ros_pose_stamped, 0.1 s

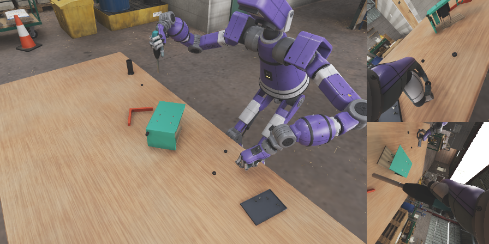R 567 -362 355, 94 -6 -34, 6 100 0, 0, tips 65 96 78, 21 36 85, 5 31 77, -12 23 56. L 497 287 23, 2 -1 -100, -86 51 -2, 4, tips 18 -33 106, 18 -59 108, 6 -45 63, -10 -43 56. Base. Camera 1108 654 845, -46 -61 -65, -80 60 0
right_pose: {position: {x: 0.5668, y: -0.3619, z: 0.3552}, orientation: {x: 0.026, y: 0.818, z: -0.019, w: 0.574}}
right_gripper: {position: 0.0000}
right_thumb: {thumb_x: 0.0648, thumb_y: 0.0962, thumb_z: 0.0781}
right_index: {index_x: 0.0205, index_y: 0.0356, index_z: 0.0848}
right_middle: {middle_x: 0.0046, middle_y: 0.0312, middle_z: 0.0771}
right_ring: {ring_x: -0.0116, ring_y: 0.0227, ring_z: 0.0564}
left_pose: {position: {x: 0.4966, y: 0.2869, z: 0.0227}, orientation: {x: -0.496, y: 0.868, z: -0.011, w: 0.005}}
left_gripper: {position: 0.0038}
left_thumb: {thumb_x: 0.0176, thumb_y: -0.0331, thumb_z: 0.1062}
left_index: {index_x: 0.0182, index_y: -0.0591, index_z: 0.1076}
left_middle: {middle_x: 0.0062, middle_y: -0.0447, middle_z: 0.0629}
left_ring: {ring_x: -0.0101, ring_y: -0.0427, ring_z: 0.0557}
base: {forward: 0.0000, left: 0.0000, turn_left: 0.000}

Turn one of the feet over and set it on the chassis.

right_pose: {position: {x: 0.5664, y: -0.3618, z: 0.3558}, orientation: {x: 0.025, y: 0.820, z: -0.019, w: 0.571}}
right_thumb: {thumb_x: 0.0642, thumb_y: 0.0955, thumb_z: 0.0796}
right_index: {index_x: 0.0210, index_y: 0.0353, index_z: 0.0756}
right_middle: {middle_x: 0.0048, middle_y: 0.0327, middle_z: 0.0688}
right_ring: {ring_x: -0.0113, ring_y: 0.0272, ring_z: 0.0508}
left_pose: {position: {x: 0.5145, y: 0.2559, z: 0.0407}, orientation: {x: -0.497, y: 0.868, z: -0.011, w: 0.005}}
left_gripper: {position: 0.0000}
left_thumb: {thumb_x: 0.0178, thumb_y: -0.0389, thumb_z: 0.1034}
left_index: {index_x: 0.0194, index_y: -0.0525, index_z: 0.1050}
left_middle: {middle_x: 0.0062, middle_y: -0.0446, middle_z: 0.0627}
left_ring: {ring_x: -0.0101, ring_y: -0.0427, ring_z: 0.0556}
base: {forward: 0.0000, left: -0.0001, turn_left: 0.000}
